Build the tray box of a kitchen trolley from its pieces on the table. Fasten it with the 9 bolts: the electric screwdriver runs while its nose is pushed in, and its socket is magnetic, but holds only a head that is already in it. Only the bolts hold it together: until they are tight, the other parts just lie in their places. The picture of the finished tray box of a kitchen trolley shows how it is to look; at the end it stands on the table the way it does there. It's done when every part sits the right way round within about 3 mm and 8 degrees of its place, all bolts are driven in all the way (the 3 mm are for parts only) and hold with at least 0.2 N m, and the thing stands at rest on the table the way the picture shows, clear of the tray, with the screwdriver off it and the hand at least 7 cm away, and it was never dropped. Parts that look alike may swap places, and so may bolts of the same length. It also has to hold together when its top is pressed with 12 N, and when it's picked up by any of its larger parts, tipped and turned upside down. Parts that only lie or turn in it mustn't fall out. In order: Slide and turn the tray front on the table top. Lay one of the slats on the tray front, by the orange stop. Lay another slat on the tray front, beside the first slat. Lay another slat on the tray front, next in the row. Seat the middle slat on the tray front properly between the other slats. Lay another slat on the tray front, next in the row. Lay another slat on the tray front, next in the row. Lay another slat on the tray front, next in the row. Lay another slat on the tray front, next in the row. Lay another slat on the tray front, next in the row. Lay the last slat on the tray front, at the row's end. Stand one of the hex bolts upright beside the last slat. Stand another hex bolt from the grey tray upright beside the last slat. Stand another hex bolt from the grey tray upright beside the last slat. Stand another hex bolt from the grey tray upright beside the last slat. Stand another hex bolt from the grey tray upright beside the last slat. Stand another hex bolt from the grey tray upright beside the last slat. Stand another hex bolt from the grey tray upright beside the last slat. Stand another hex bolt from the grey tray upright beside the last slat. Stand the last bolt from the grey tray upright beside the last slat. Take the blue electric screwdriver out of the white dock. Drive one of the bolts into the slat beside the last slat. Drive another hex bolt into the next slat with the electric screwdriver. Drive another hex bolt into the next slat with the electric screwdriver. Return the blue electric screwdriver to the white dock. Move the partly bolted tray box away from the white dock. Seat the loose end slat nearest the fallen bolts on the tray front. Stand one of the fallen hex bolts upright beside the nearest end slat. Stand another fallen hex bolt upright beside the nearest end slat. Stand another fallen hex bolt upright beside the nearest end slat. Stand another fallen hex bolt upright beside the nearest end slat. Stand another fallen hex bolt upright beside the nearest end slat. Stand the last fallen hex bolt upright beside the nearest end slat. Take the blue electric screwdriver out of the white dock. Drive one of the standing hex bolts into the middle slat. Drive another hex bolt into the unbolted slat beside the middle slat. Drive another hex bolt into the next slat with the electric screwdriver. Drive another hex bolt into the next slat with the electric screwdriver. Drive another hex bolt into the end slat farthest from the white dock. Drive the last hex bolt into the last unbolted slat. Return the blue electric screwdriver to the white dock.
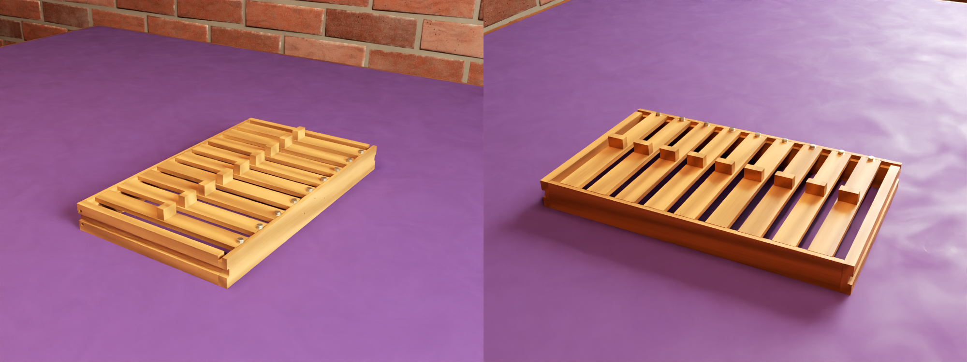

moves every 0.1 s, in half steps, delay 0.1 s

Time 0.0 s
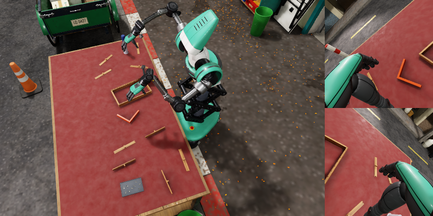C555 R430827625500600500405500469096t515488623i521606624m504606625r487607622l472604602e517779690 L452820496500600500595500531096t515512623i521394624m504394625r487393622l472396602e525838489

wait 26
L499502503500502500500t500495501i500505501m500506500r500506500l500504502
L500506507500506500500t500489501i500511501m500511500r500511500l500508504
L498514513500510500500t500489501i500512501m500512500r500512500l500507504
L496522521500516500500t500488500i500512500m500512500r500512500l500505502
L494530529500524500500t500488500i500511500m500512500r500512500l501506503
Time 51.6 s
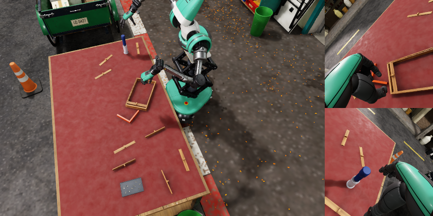C555 R418827702500600499406500467096t515488623i521606624m504606625r487607622l472604602e504779767 L468830532500600500600500507014t515474624i515433626m507457575r490460566l479461559e563827532

B516539556
B517541559
B515538555
L502494508500500500500 B512530545
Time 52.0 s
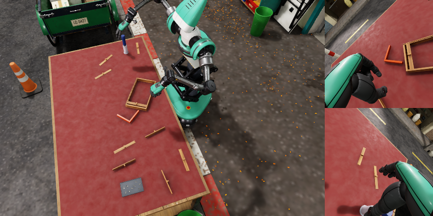C555 R413827660500600500412500453096t515488623i521606624m504606625r487607622l472604602e488779739 L488831500500600501597500522014t515474624i515433626m507457575r490460566l479461559e582827516

B508518528
B504508514
B507510517
B515518532
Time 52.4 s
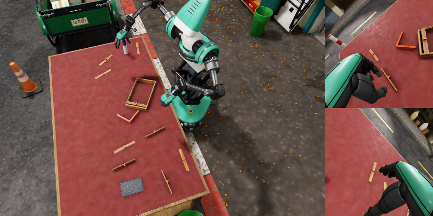C555 R414826636500600500417500445096t515488623i521606624m504606625r487607622l472604602e480779722 L504830484499600501595500531014t515474624i515433626m507457575r490460566l479461559e595827509

B522527547
B525534556
B526536559
B524531554
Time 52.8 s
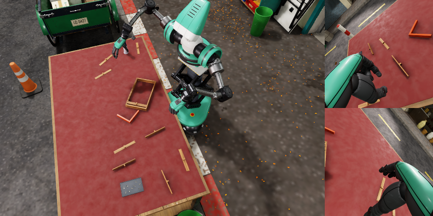C555 R413827603500600500424500435096t515488623i521606624m504606625r487607622l472604602e468780696 L522830464500600500590500543014t515474624i515433626m507457575r490460566l479461559e610827499

L502492511 B518524542
B511514525
hold
hold
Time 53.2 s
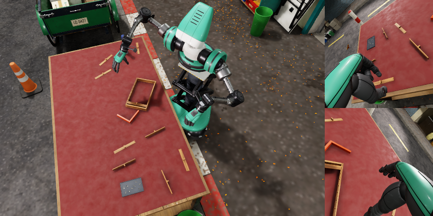C555 R418827570500600501433500426096t515488623i521606624m504606625r487607622l472604602e461779670 L543831446499600501584500554014t515474624i515433626m507457575r490460566l479461559e626827493

hold
hold
hold
hold
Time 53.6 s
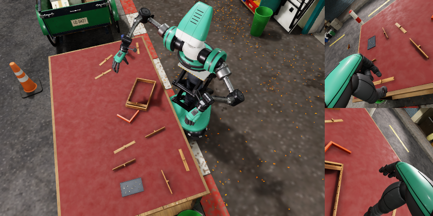C555 R417827570500600500433500425096t515488623i521606624m504606625r487607622l472604602e460779670 L543830447499600500584500554014t515474624i515433626m507457575r490460566l479461559e626827493

hold
hold
hold
hold
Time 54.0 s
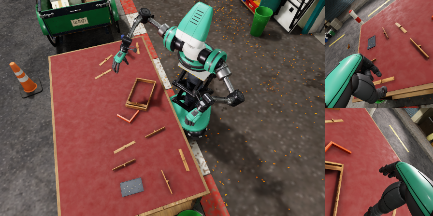C555 R417827570500600500433500425096t515488623i521606624m504606625r487607622l472604602e460779670 L543830446499600500584500554014t515474624i515433626m507457575r490460566l479461559e626827493

hold
Ri499500500m500496500
Ri498500500m500476497r500484501l500495502
Ri496500500m501450480r500456492l502471507
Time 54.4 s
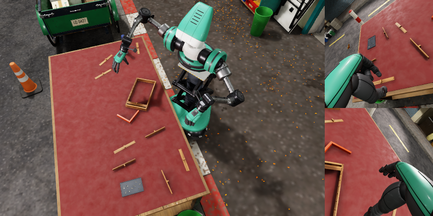C555 R418827570500600500433500425096t515488623i521606624m504603625r487606622l472604602e460779670 L543830446499600500584500554014t515474624i515433626m507457575r490460566l479461559e626827493

Ri495500500m502446456r502439465l506443491
Rm502468458r503454448l507443463
Rm501489475r502481459l504469455
Rl500494469
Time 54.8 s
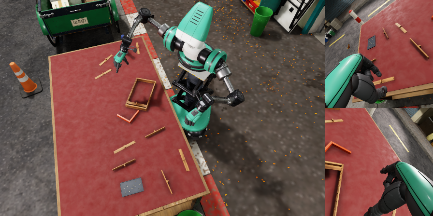C555 R418827570500600500433500425072t515488623i516604624m506546585r489542588l478545592e460779670 L543830446499600500584500554014t515474624i515433626m507457575r490460566l479461559e626827493

Rm500499495r500500496l500500490
Rr500500496l501501496
R498500501t500503501i500497501
R492506507501500502500t500509501i500491501
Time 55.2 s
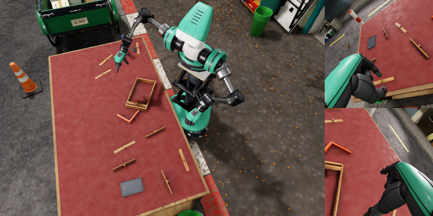C555 R418827570500600500433500425071t515488623i515604624m506544575r490540568l478538562e460779670 L543830446499600500584500554014t515474624i515433626m507457575r490460566l479461559e626827493

R485514513502502503500t500511501i500488501l500500499
R470524524502502503500t500511500
R453534534503504505500t500512500i500496498
R440542544505504509500t500513500i500494499
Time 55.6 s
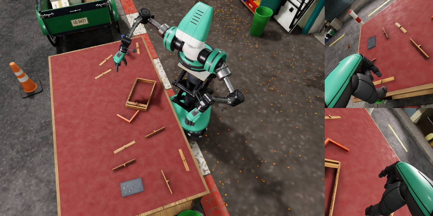C555 R414830573498600501433500426053t515499624i515590626m506544574r490540566l479539560e460782671 L543830446499600500584500554014t515474624i515433626m507457575r490460566l479461559e626827493

R434548550508504509500t500513500i500490500
R433552552508506509500t500512500i500488500e498534513
R435552551507506512500t500510500i500488500
R435552551507504512500t500509500i500488500
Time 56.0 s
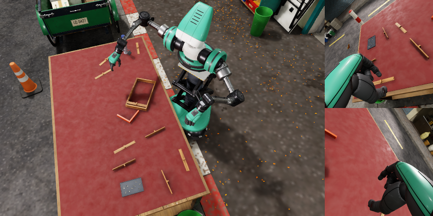C555 R400840583493600505430499428032t515515624i515580626m506544574r490540566l479539560e459791674 L543830446499600501584500554014t515474624i515433626m507457575r490460566l479461559e626827493

R432554551508504509500t500508500i500495500e498516501
R431552552508506509500t500502500i500494500
R432552551509506511500t500503500
R431550549507506512500t500502499i500495499e493532495
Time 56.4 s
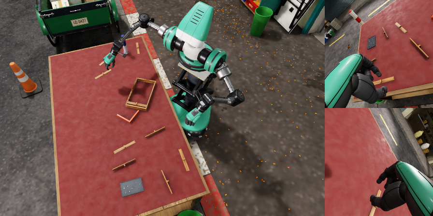C555 R385851595485598511428497431018t515525624i515570626m506543574r490540566l479539560e459796675 L543830446499600501584500554014t515474624i515433626m507457575r490460566l479461559e626827493

R431552552506506510500t501509498i501491498m500500497r500501498l500500498e490512487
R431552552508504509500t500501500i499500500m500501500r500501500l501500500e486482476 Le501498502
R433546548509504511500m500500501l500500501
R440546544507504512500i499504501r500500501
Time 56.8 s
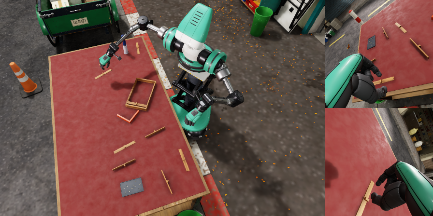C555 R370863606480596517425496433009t516530623i516563625m506544573r490540565l479539559e457798672 L543830446500600501584500554014t515474624i515433626m507457575r490460566l479461559e626828492

R452546537507504508500
R465524523503502505500
R477514513
R491506508499500503500
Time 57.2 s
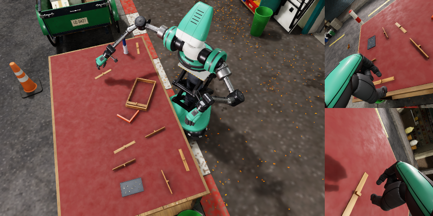C555 R359871614475594522424495435014t515527624i515567626m506543574r490540566l478539560e453794664 L543830446499600500584500554014t515474624i515433626m507457575r490460566l479461559e626827493

hold
hold
hold
hold
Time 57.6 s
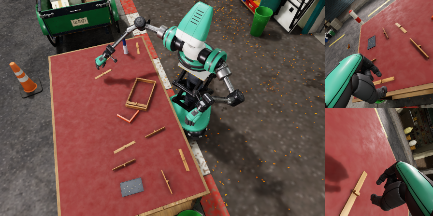C555 R357872615474594522424494435014t515527624i515567626m506543574r490540566l478539560e452794664 L543830446499600500584500554014t515474624i515433626m507457575r490460566l479461559e626827493

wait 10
R500504500t500502500i500497500
R500516500500502500500t500507499i501493499m500500498r500500499l501500499
R501532502500504500500t501511497i502488497m500500497r500500497l501500497
R500550504502504499500t500499500i500501500m500500501r500500501l501500500
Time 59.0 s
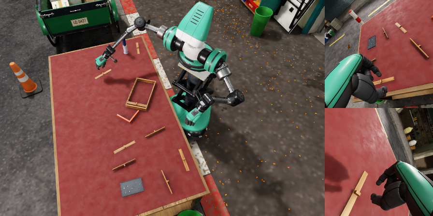C555 R357873615474594522424494435010t515529624i515564625m506543574r490540566l478539560e452794663 L543830446499600500584500554014t515474624i515433626m507457575r490460566l479461559e626827493

R501556506503504501500m500500502r500500501l500500501
R501552506
R501540502498502501500
R501526502
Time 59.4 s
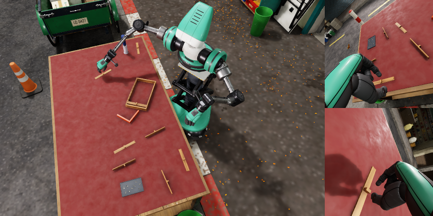C555 R358884616474594524422495437010t515529624i516564625m506544574r490540566l479539559e449795658 L543830446499600500584500554014t515474624i515433626m507457575r490460566l479461559e626827493

R501518502
R500514500
R500512500
R500508500
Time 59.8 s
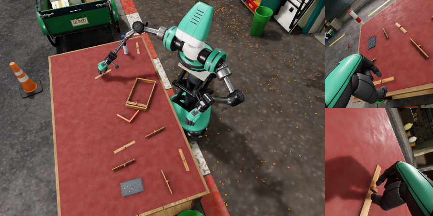C555 R358889616474594523422494438011t515528624i516565625m506544574r490540566l479539560e448797656 L543830446499600500584500554014t515474624i515433626m507457575r490460566l479461559e626827493

R500504500
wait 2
Rt501500501
hold
Rt501502500i500498500
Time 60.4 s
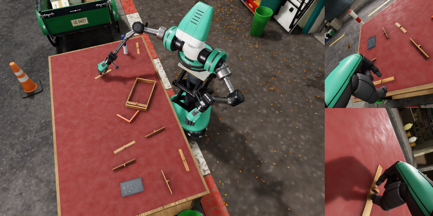C555 R358890616474594523422494438011t514528624i516565625m506544574r490540566l479539560e448798655 L543830446499600500584500554014t515474624i515433626m507457575r490460566l479461559e626827493

R499504503t501506500i500495500
hold
Rt501506500i500495500
Rt501506500i500495500
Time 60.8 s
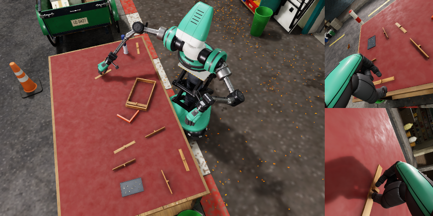C555 R358890616474594523422494438006t514532625i516560625m506544574r490540566l479539560e448798655 L543830446499600500584500554014t515474624i515433626m507457575r490460566l479461559e626827493

Rt501507500i500495500
Rt502507499i501495500
Rt502508499
Rt502506498i501496498
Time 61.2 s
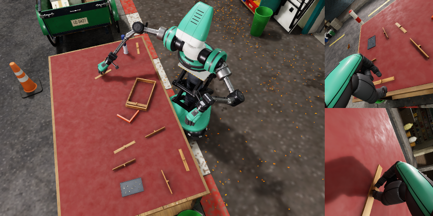C555 R358890616474594523422494438000t513536625i516556626m506544574r490540566l479539560e448798655 L543830446499600500584500554014t515474624i515433626m507457575r490460566l479461559e626827493

Rt502509497i501492497m500500497r500500498l500500498
Rr500500497l501500497
Ri501492497m500500497r500500497
Rm500500497r500500497l501501497
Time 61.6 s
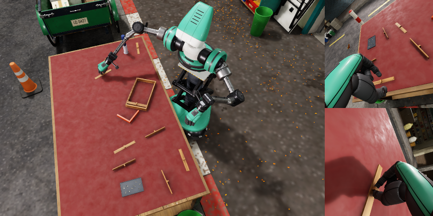C555 R358890616474594523422494438000t513537625i516555626m506544572r490540564l479539557e448798655 L543830446499600500584500554014t515474624i515433626m507457575r490460566l479461559e626827493

Rm500500497r500500497
Rm500500497r500500497l500500498
Rm500500497r500500497l500500498
R498500501m500500497r500501498
R500496500m500500497l500501498
